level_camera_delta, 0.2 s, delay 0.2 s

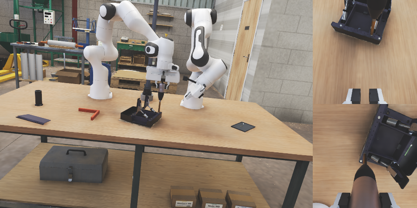R 65 310 1353, 0 100 -2, -100 0 2, 37. L 223 350 1327, -64 77 2, 4 0 100, 11. Camera 527, 3 30 95, 99 -10 0

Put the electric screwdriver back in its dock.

R500466501500500500491 L500500500
